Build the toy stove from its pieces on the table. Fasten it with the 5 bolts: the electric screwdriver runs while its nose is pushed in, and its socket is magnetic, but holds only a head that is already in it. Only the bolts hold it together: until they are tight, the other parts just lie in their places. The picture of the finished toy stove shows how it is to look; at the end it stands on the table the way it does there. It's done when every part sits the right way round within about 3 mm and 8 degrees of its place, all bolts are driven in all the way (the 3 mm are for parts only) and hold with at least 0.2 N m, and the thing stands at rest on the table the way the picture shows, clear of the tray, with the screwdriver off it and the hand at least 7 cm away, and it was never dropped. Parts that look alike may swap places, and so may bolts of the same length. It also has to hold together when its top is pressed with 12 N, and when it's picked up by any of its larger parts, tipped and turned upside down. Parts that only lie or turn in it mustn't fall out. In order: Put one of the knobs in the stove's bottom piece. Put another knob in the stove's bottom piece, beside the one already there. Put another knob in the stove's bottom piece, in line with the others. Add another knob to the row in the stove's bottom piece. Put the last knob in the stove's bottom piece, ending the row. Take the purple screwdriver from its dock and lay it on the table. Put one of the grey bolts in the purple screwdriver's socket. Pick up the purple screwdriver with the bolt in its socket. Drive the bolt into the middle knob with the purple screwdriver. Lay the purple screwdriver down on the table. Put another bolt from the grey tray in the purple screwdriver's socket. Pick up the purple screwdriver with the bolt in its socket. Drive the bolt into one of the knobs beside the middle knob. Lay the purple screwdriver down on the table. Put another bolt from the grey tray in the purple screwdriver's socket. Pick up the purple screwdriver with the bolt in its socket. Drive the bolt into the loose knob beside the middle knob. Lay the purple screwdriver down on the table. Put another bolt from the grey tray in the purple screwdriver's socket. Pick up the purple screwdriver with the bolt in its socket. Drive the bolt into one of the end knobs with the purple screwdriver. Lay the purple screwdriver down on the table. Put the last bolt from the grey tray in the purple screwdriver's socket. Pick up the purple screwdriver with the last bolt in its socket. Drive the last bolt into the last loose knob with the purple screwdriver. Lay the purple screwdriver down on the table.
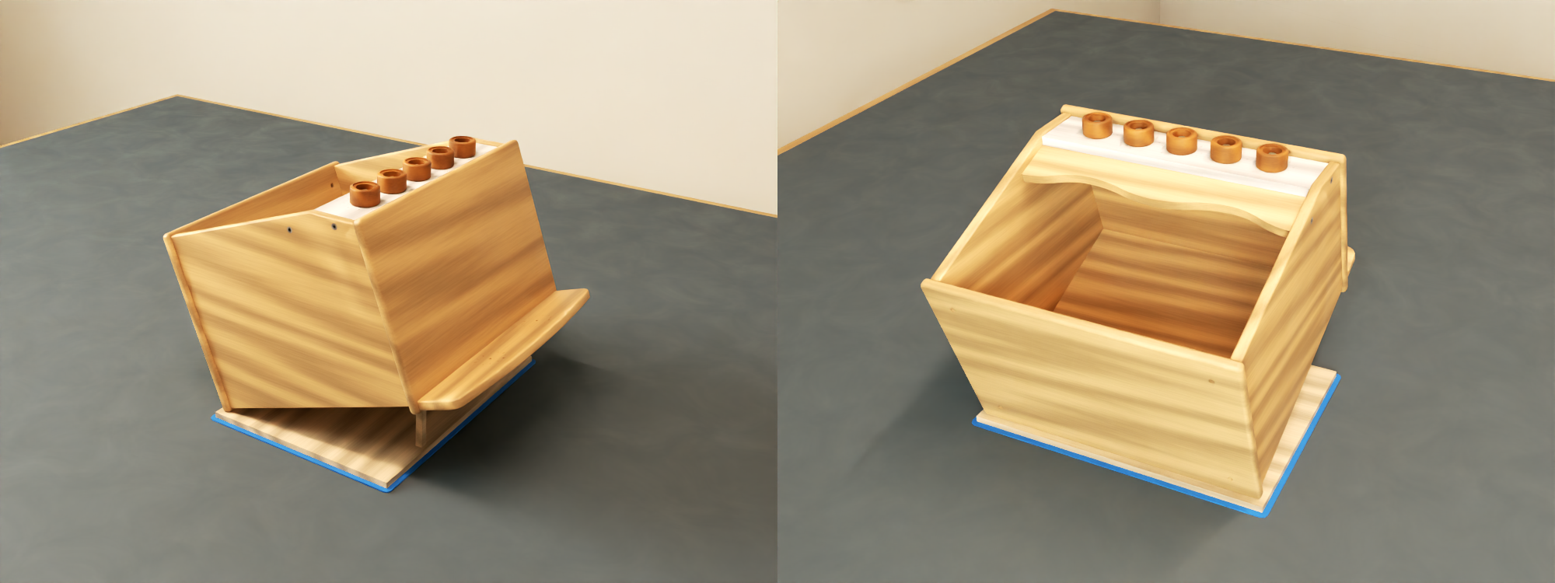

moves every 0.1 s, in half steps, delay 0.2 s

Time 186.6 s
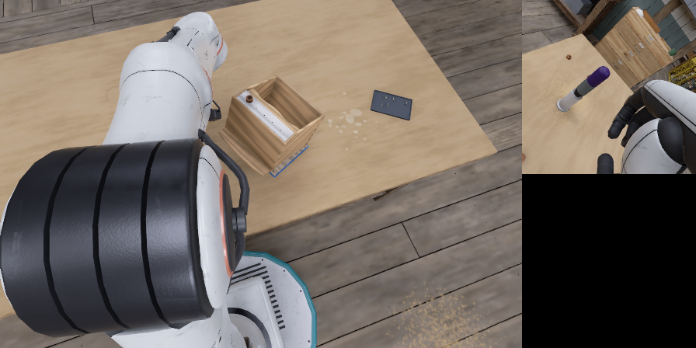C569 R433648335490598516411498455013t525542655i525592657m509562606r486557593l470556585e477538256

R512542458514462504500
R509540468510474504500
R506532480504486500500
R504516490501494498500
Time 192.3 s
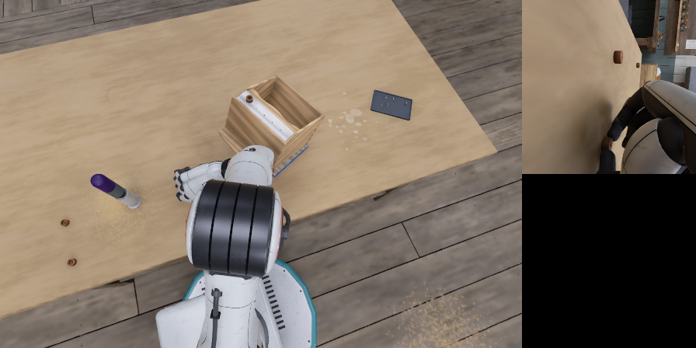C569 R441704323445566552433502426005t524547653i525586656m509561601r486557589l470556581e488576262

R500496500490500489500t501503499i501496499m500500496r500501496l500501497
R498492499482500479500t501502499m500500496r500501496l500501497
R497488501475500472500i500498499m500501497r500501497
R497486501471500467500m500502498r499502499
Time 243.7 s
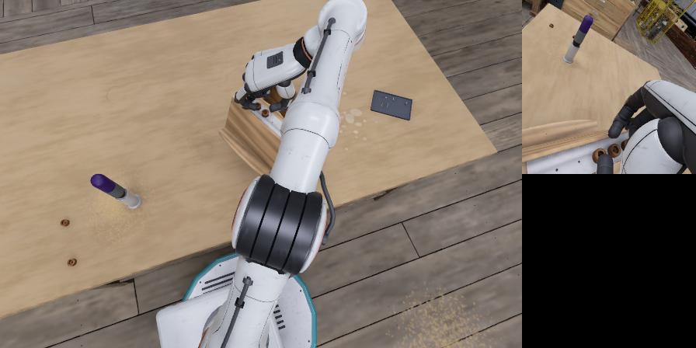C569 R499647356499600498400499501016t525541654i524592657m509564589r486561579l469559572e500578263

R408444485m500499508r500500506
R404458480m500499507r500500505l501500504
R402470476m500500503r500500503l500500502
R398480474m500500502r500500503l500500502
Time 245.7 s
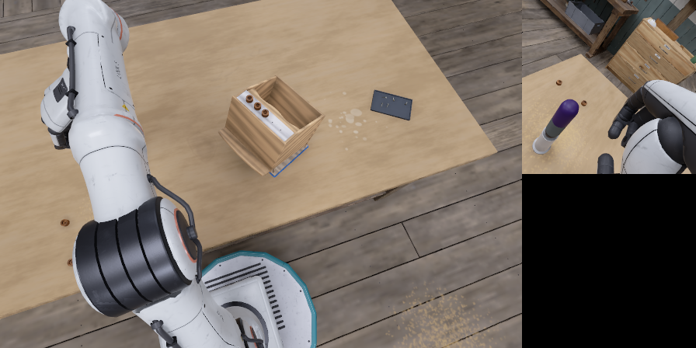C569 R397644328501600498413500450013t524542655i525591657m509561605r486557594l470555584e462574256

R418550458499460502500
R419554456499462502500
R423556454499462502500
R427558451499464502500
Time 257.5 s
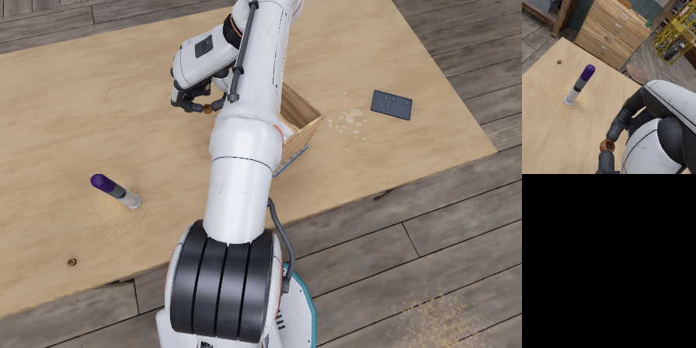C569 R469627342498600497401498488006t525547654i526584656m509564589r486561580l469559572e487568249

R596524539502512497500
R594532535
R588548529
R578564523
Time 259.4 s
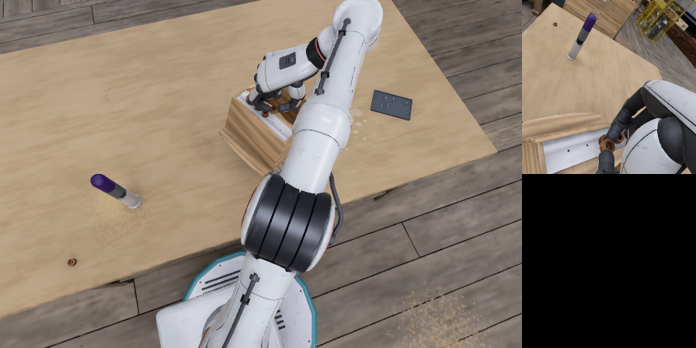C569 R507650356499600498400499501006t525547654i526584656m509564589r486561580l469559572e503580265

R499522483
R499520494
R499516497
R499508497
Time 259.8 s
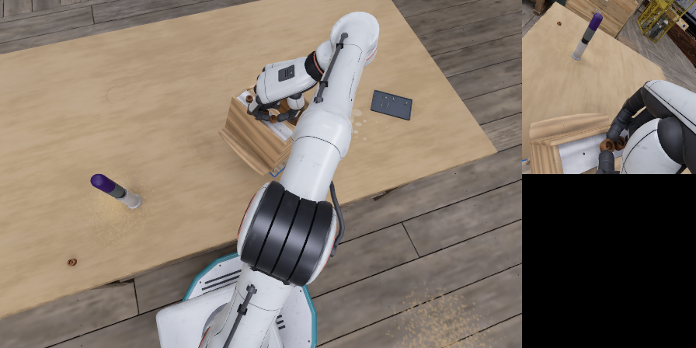C569 R507655351499600498400499501006t525547654i526584656m509564589r486561580l469559572e502578261

R499502497
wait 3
Rt500503499
Rt500501499i500498499
Rt500499500i500501500
Rt500499500
Rt500498500i500502500
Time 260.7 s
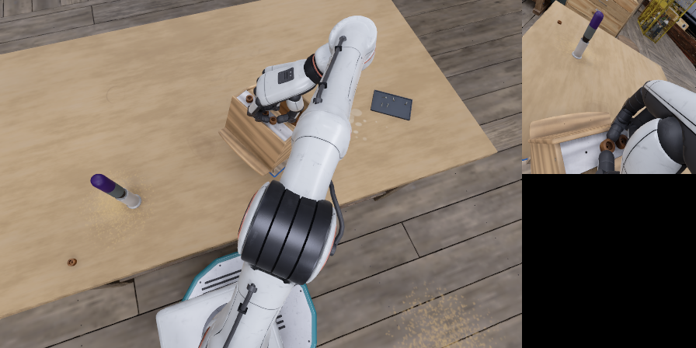C569 R507656351499600498400499501007t525546654i526584656m509564589r486561580l469559572e502578262

Rt500497500i499503500
hold
Ri500503501
Rt500498501
hold
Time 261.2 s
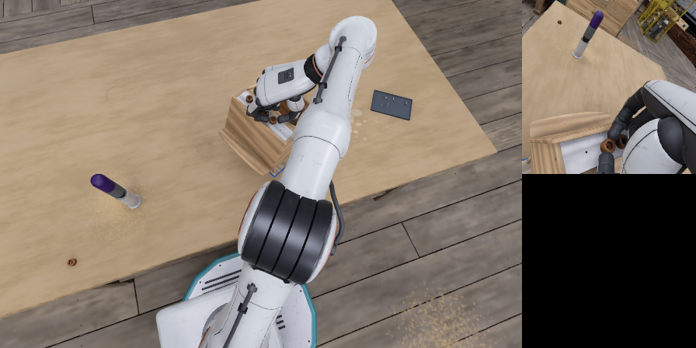C569 R507656351499600498400499501011t525543653i526587655m509564589r486561580l469559572e502578262

Ri500502501
Rt500498501
Ri499503501
hold
hold
Rt501498501
Ri500502502
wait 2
Rt500499501i500501501
hold
Rt500500501
R498494496t500498501i500503501
R498474496i500504501
R488452490500498500500
R462434474500494500500t499501499i499502499m500499504r500499502l500499502
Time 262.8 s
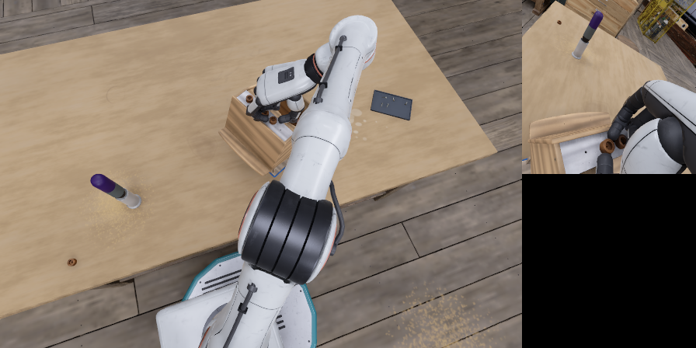C569 R507656351499600498400499501014t525541655i525589657m509564589r486561580l469559572e502578262

R437436461500490500500i499500499m500499508r500496505l501496504
R421448453500486500500m500499508r500497509l501497507
R411460446499482502500m499500509r500499506l501499504
R406468443499480502500m499499508r500500503l501500503
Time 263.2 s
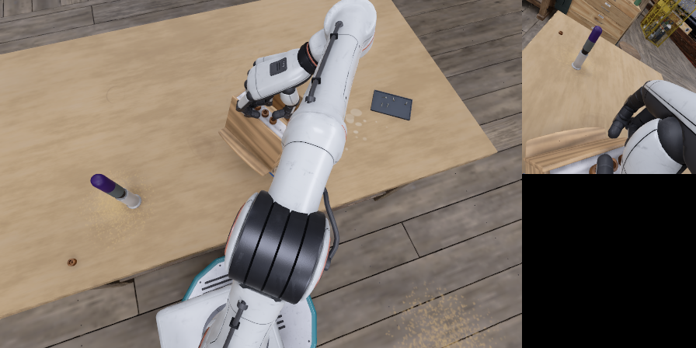C569 R499644347499600498400499497015t525541654i524592656m509563593r486559582l469557574e498573256

R404474442499480502500m500499506r500500503l500500502
R404480442497480501500m500500503r500499504l500500502
R404484442496480502500m500500502r500500503l500500502
R403486444498478503500r500500503l500500502
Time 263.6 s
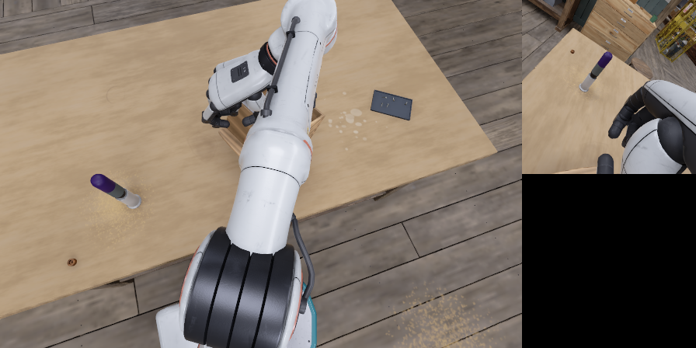C569 R482637337500600499401500485014t525541654i524592656m509562603r486557588l470556579e489566245

R404490442498478503500l500500503
R404492442498478503500r500500502
R406496443498478503500l501500502
R406498443499478502500
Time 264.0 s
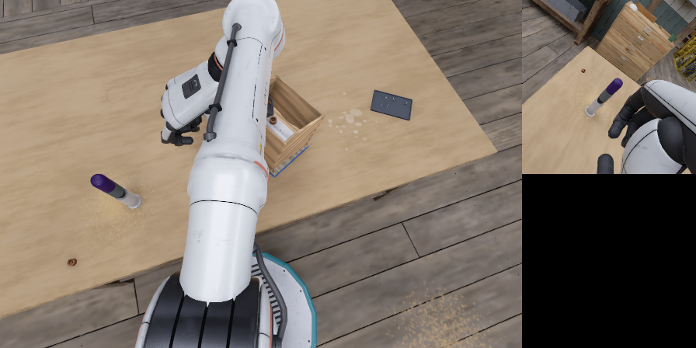C569 R459634323500600499405500468014t525541654i524592656m509561605r486557593l469556583e483562236

R404502442499478502500
R404504442498480503500
R402506441498480503500
R406506443498478503500
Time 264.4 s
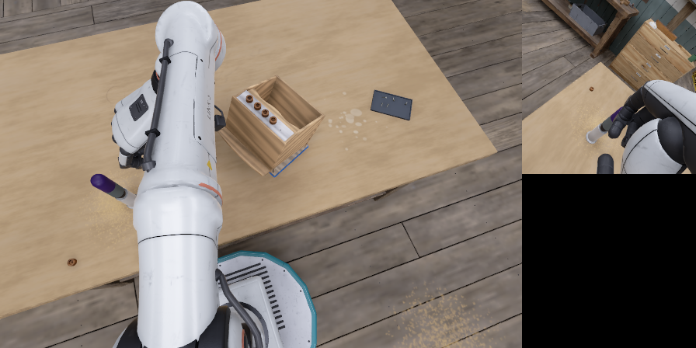C569 R439634311501600499412501453014t525541654i524592656m509561605r486557594l470556584e479561229

R404510442498478503500
R407516441498480503500
R407520441498480503500
R408524444498478503500
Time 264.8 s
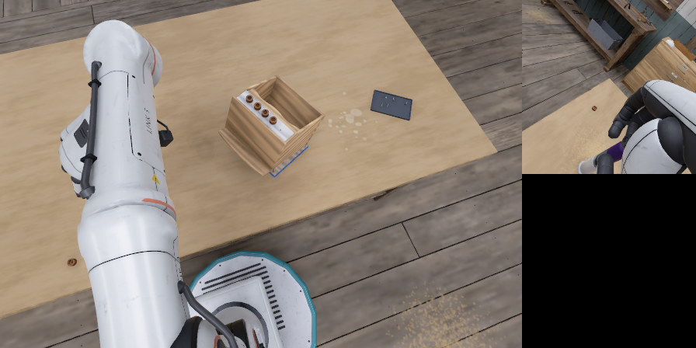C569 R418635298501600499421500439014t525541654i524592656m509561605r486557594l470556585e476560226

R406528446498480503500
R411532446498480503500
R415538447499480502500
R415544447501482503500
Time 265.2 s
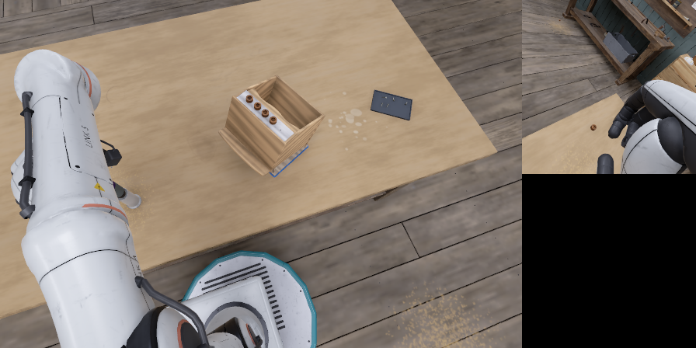C569 R398641286502600498431500427014t525541654i524592656m509561605r486557594l470556585e471561228

R416548449500482504500
R419554452500482504500
R423564454498484503500
R429572455498486503500
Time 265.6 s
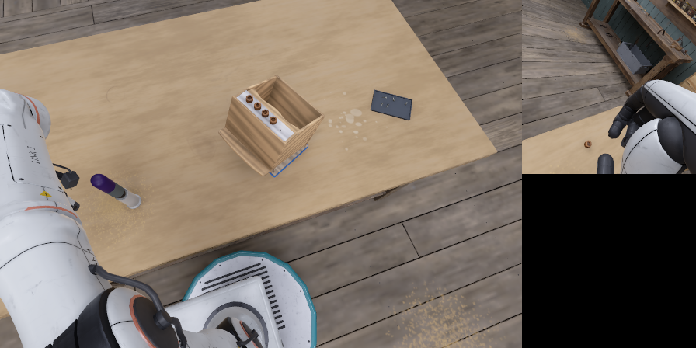C569 R379650274502600498443500418014t525541654i524592656m509561605r486557594l470556585e462564232

R437580461500488504500
R448588467501490503500
R458598473501492503500
R467602481
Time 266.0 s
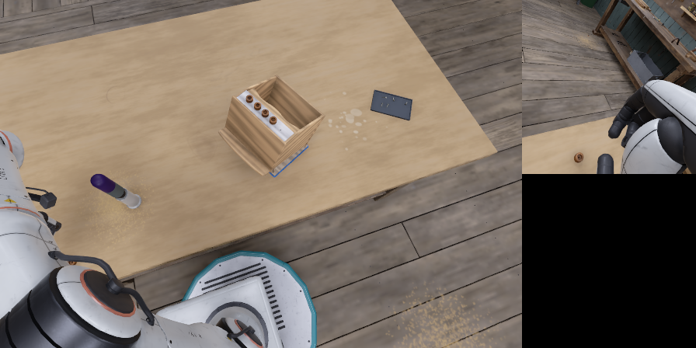C569 R363665265502600498452499412014t525541654i524592656m509561605r486557594l470556585e450569237

R478598486501498503500
R490580494
R498556496
R501526498
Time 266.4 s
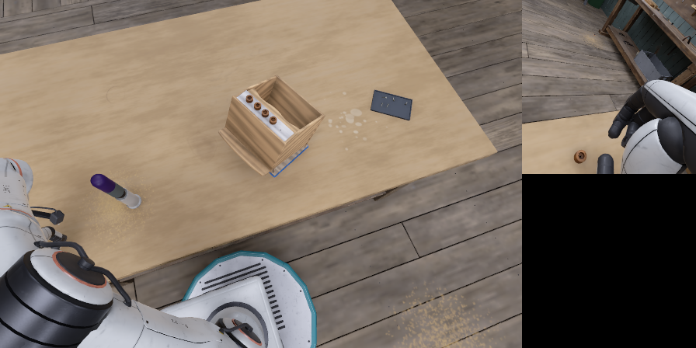C569 R356684261503600498456499410014t525541654i524592657m509561605r486557594l470556585e438576241

hold
R503498499501500503500
hold
hold
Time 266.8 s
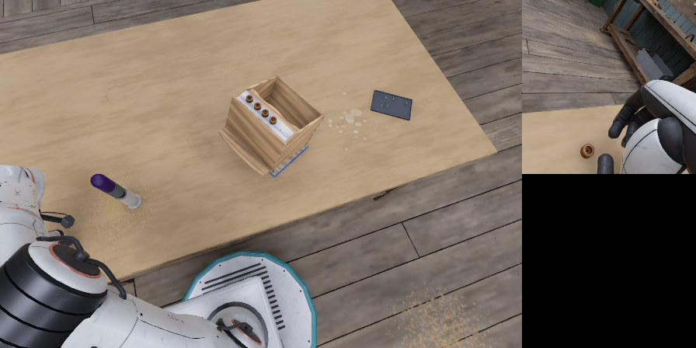C569 R355694260502600498456499410014t525541654i524592656m509561605r486557594l470556585e436579243

hold
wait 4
R509510496
R521528492
R524536492
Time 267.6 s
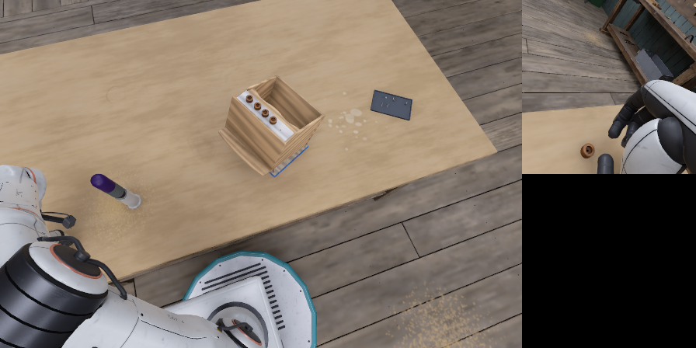C569 R355694260501600498456499410014t525541654i524592656m509561605r486557594l470556585e436579243

R515534495
R508528498
R504522498
R503510499
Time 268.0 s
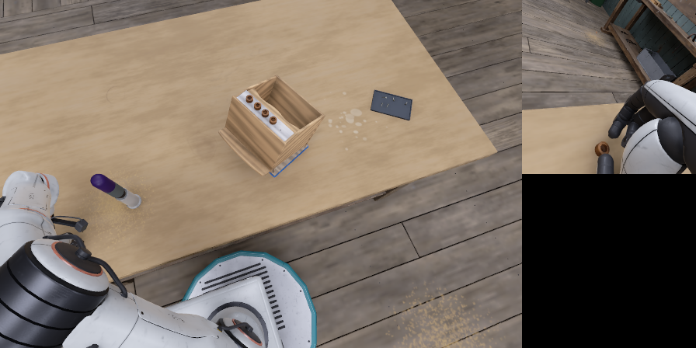C569 R359701259501600498456499410014t525541654i524592656m509561605r486557594l470556585e435579244

hold
Rt500503500i500497500
Rt500504501i501495501
Ri501495500
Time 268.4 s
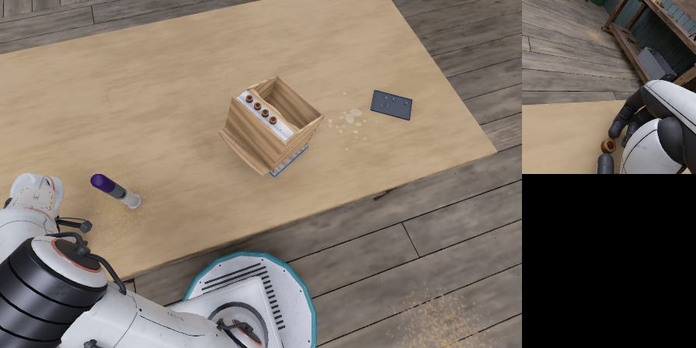C569 R359704259501600498456499410014t525542654i524592656m509561605r486557594l470556585e434580245

Rt500503500i501495500
R503502499t500502500i500495500
Rt500502500i500495500
Rt500499500i500499500
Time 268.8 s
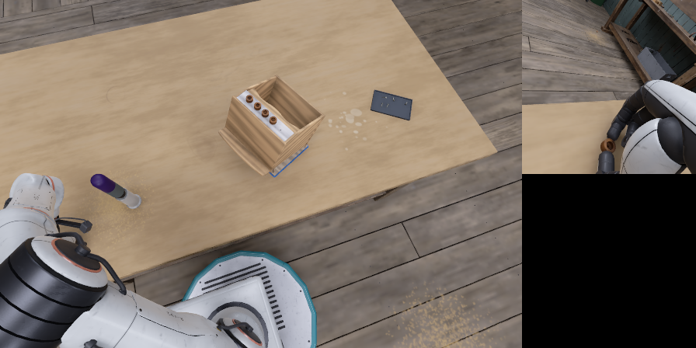C569 R359704259501600498456499410007t525546654i526586656m509561605r486557594l470556585e434580245

Rt500501499i500498499m500500497r500500497l500500498
Rt500503498i500497498m500500495r500500496l501500496
Rr500500496
Rt501505499i501495499m500500495r500500496l501501496
Rm500500496r500500496l501501496
Rm500500496r500500496
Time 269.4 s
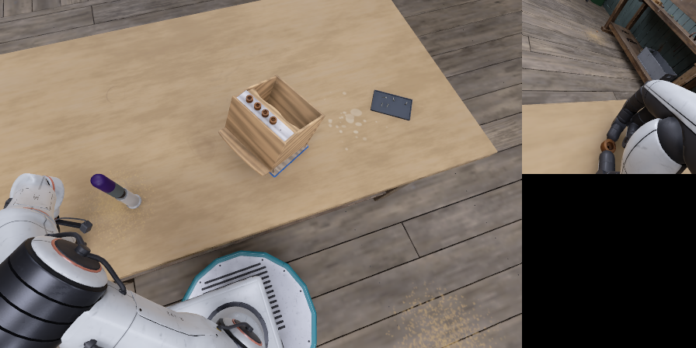C569 R359704259501600498456499410006t524546654i525585656m509561601r486557591l470556582e434580245

Rt500505499m500500496r500501496l500500497
Rm500500496r500501496l500500497
Rm500500496r499501496l500501497
Rm500501496r499501497l500501497
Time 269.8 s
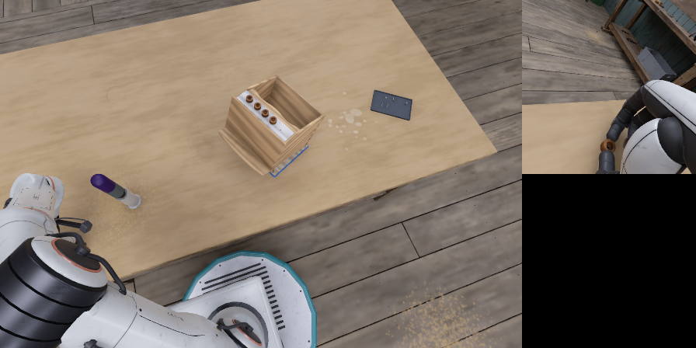C569 R359704259501600498456499410005t525547654i526584656m509561596r486557586l471557577e434580245

hold
Rm500502498r500502498l499501499
Rl499502499
Rr500502499
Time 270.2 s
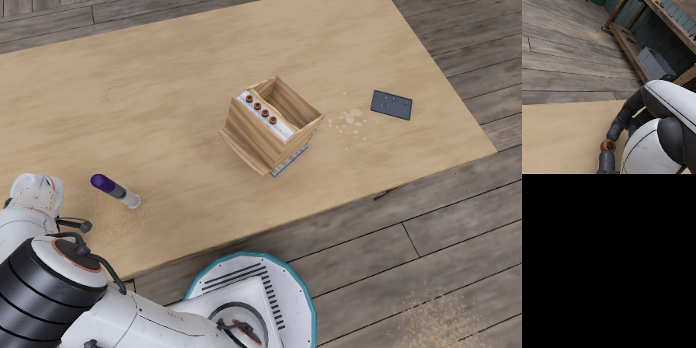C569 R359704259501600498456499410006t524547654i526584656m509563590r486559581l469558573e434580245

Rr499502499
Rl501500500
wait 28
R503500499
R503490499
R503478499t501504498
R504456500
R508438503
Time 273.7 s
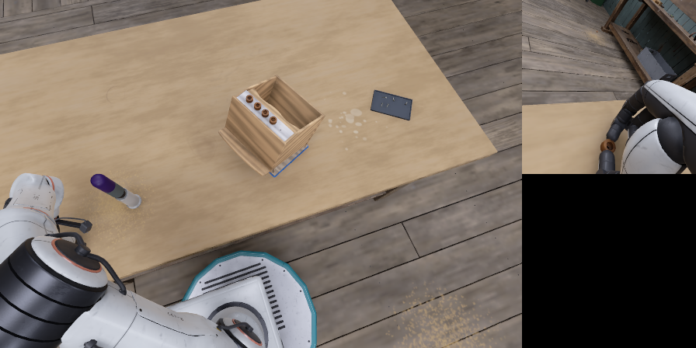C569 R359704259501600498456499410006t524547654i526585657m509564589r485561579l469560572e435580245

R518418509500502500500
R532404517500504500500
R547404527500508500500
R560412533498510499500
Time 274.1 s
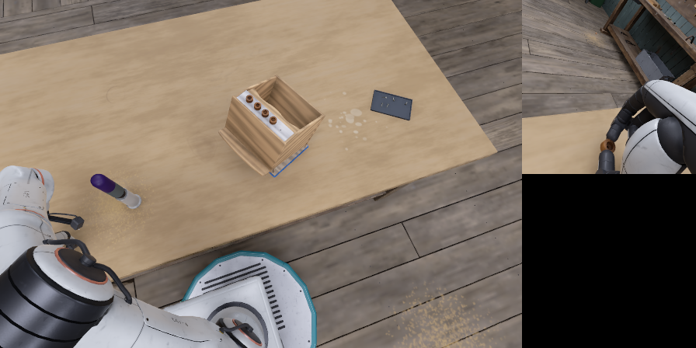C569 R361691260501600498455499410006t525547654i526584657m509564589r485561579l469560572e441575241

R568422538498512499500
R573430541499514497500t500504499
R581438544499516497500
R586442547499518497500i501495497
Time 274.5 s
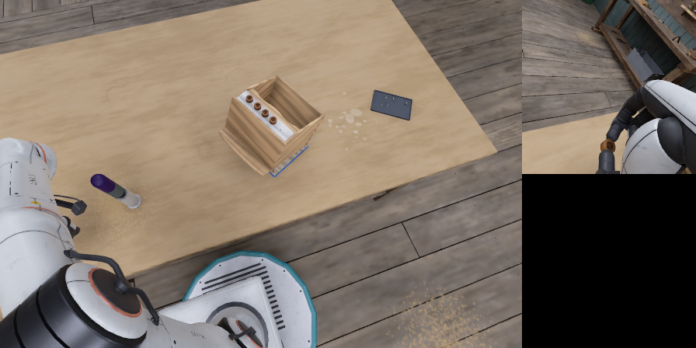C569 R372672267499600498449498414006t525547654i526584657m509564589r485561579l469560572e454567236

R590448549499518497500
R588454551499518497500
R591460550499520497500
R595462552499520497500
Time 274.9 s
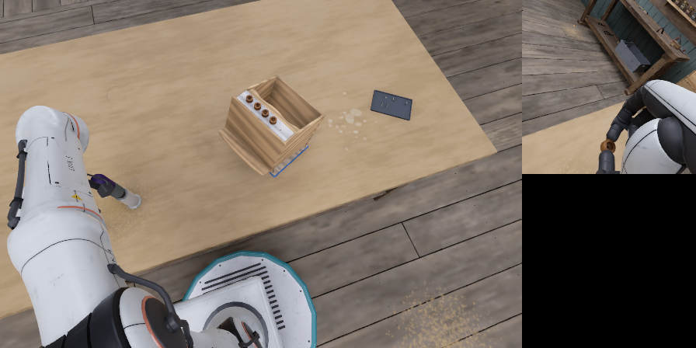C569 R390659277499600498438498421006t525547654i526584656m509564589r485561579l469560572e466562231

R596466554500520496500
R595470555500520496500
R592474553499520497500
R592474553499520497500
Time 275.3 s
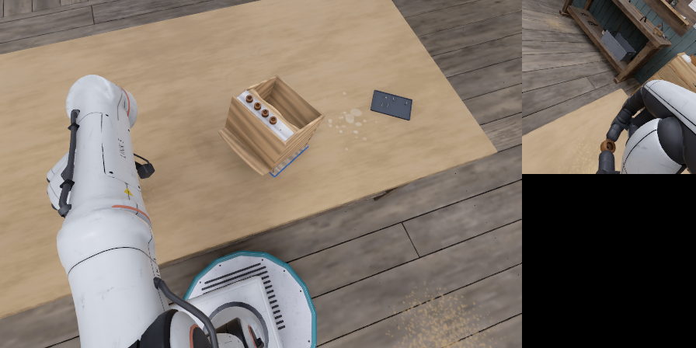C569 R410651289499600498427498432006t525546654i526584656m509564589r485561579l469560572e474561227

R596476554500520496500
R598478555500520496500
R598484555499520497500
R598486555499522497500t501505498
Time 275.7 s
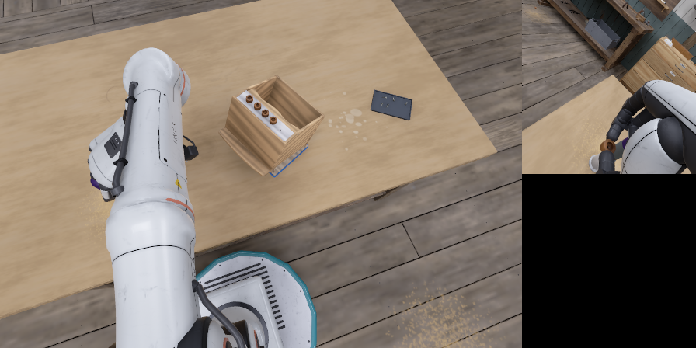C569 R429645301499600498417498444006t525546654i526584656m509564589r485561579l469560572e478560227

R598488555500522496500
R598488555502520497500
R597490556502520497500
R597492556499522497500
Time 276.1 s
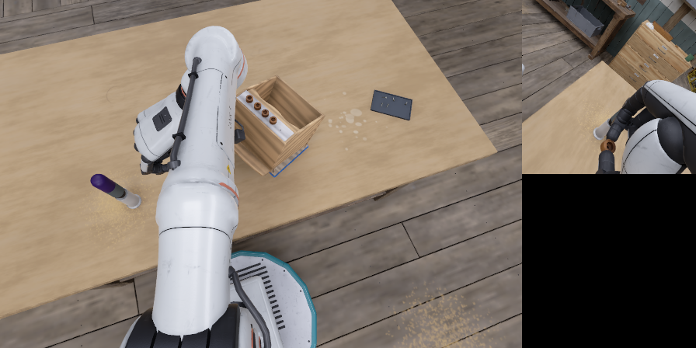C569 R450642313499600497409497458006t525546654i526584656m509564589r485561579l469560572e481561231

R599496557499522497500
R597500556502520497500
R595502555502520497500
R595504555502522497500
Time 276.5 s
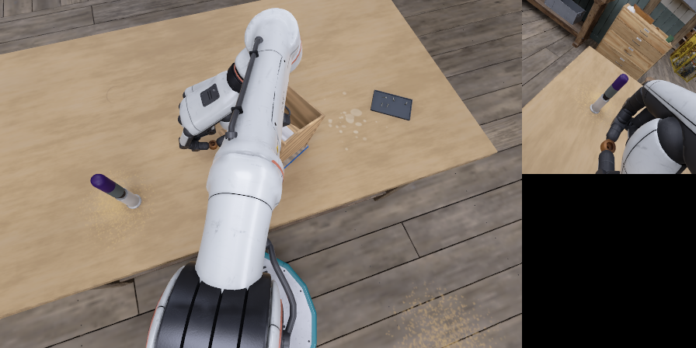C569 R471640325498600497404497473006t525547654i526584656m509564589r485561579l469560572e486564240

R595508555501522498500
R595512555501520498500
R596518554502518497500
R590526552502516497500
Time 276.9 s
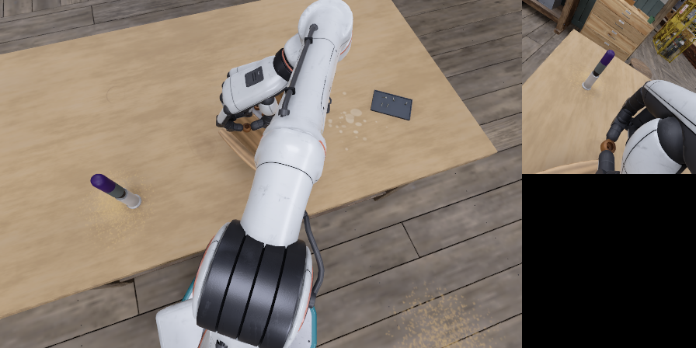C569 R491640337498600497401497488006t525547654i526584656m509564589r485561579l469560572e494569249

R570534539502512497500
R547538527502508497500
R520524513
hold
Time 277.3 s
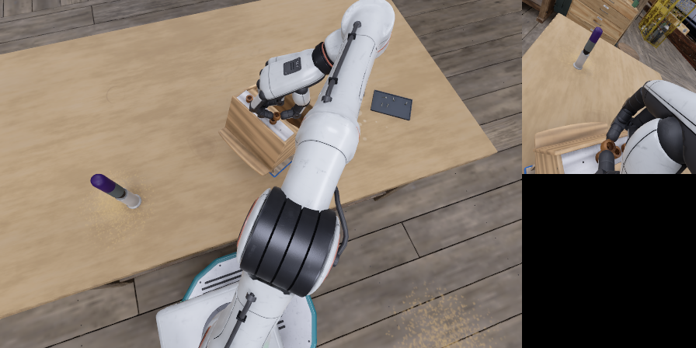C569 R510646348498600497400498500006t525547654i526584656m509564589r485561579l469560572e503577260

R499498497
hold
hold
hold
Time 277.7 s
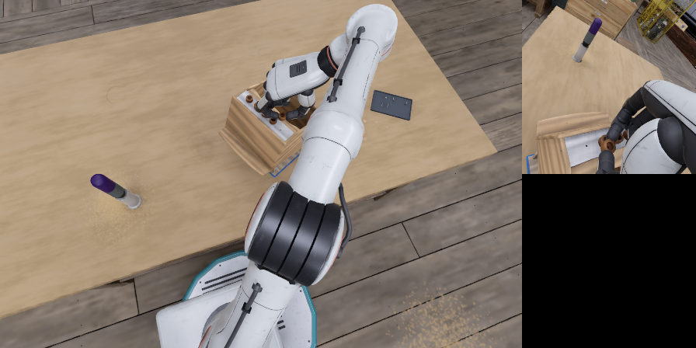C569 R512649350499600498400499501006t525547654i526584656m509564589r485561579l469560572e504578261

Ri500496499
hold
hold
hold
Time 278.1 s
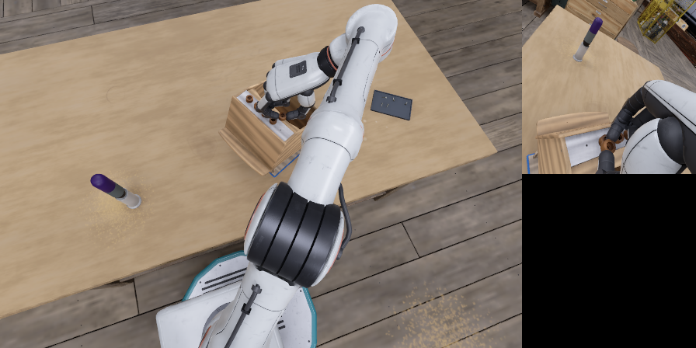C569 R512649350499600498400499501006t525547654i525584656m509564589r485561579l469560572e504578261

R499506483i501495498
R499516468
R500522469
R500524481
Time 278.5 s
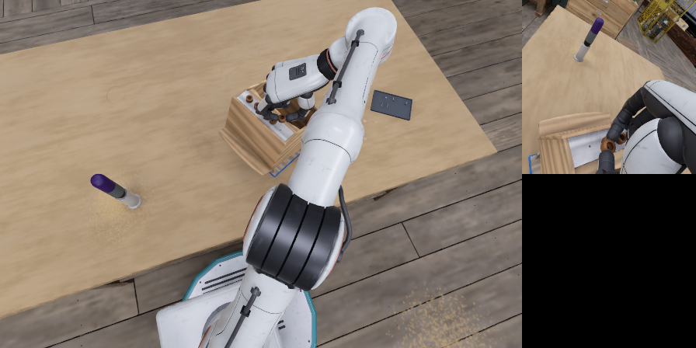C569 R512651348499600498400499501006t525547654i525584657m509564589r485561579l469560572e504577260

R498520492
R498514496
R499508497
hold
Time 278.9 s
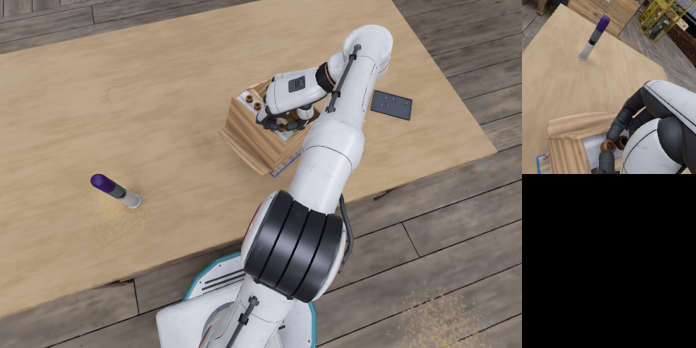C569 R512655345499600498400499501006t525547654i525584657m509564589r485561579l469560572e504575257

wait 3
Rt500503499i500497499
Rt500501500i500499500
Rt500499500i500501500
Rt500499500
Rt500498500i500502500
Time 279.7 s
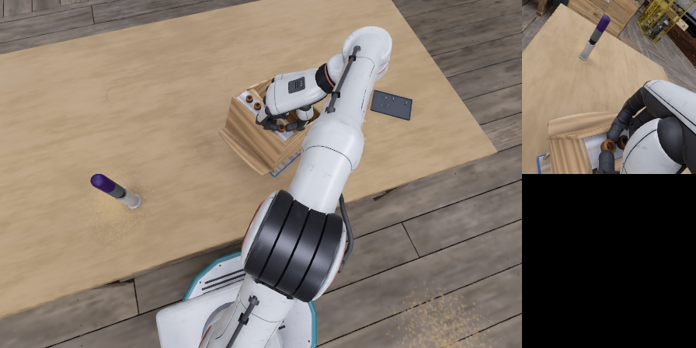C569 R512656345499600498400499501006t525546654i525584656m509564589r485561579l469560572e504576258

Rt500497500i500503500
hold
Ri499503501
Rt500498500i499503501
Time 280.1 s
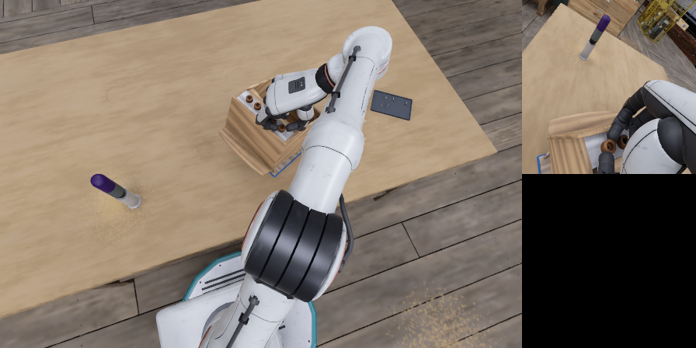C569 R512656345499600498400499501009t525544654i525585656m509564589r485561579l469560572e504576258

Rt500498501
Ri500503502
Ri500503502
Rt501499501
Ri499503501
hold
Ri499503501
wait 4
Rt500499500
hold
hold
Ri500503502
hold
hold
Rt500500501
hold
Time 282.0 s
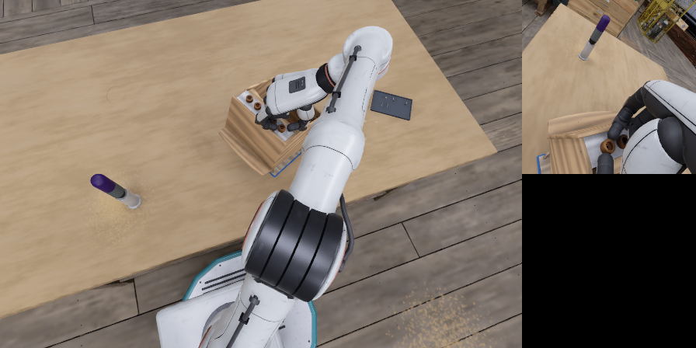C569 R513656345499600498400499501013t525542654i525588656m509564589r485561579l469560572e504576258

hold
hold
Ri499503501
Rt500501500
hold
hold
Ri500502501
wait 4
Rt500500499
hold
hold
Rt500501500
hold
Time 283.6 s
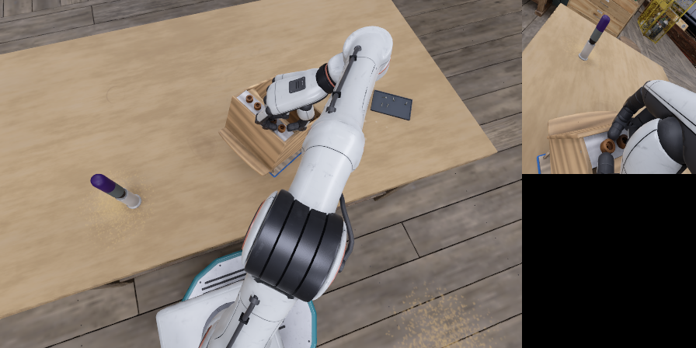C569 R513656345499600498400499501011t525544653i525588656m509564589r485561579l469560572e504576258

hold
hold
Ri500502502
hold
hold
hold
Ri499502501
hold
hold
hold
hold
hold
hold
hold
hold
hold
Ri500503501
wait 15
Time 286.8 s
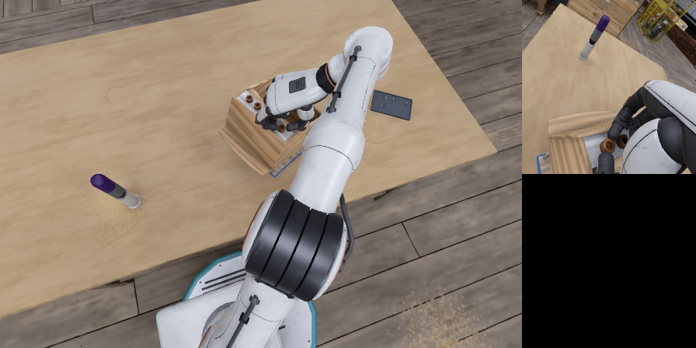C569 R513656345499600498400499502011t525544654i525588656m509564589r485561579l469560572e504576258

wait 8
Ri499502502
hold
hold
hold
hold
hold
hold
Ri500503501
R498500496
R498486496
R498466496
R498432496m500500501r500500501l500500501
R498414499t500500501i500500499m500499507r500500504l500500504
R498436499i500499499m500497510r500499506l501497507
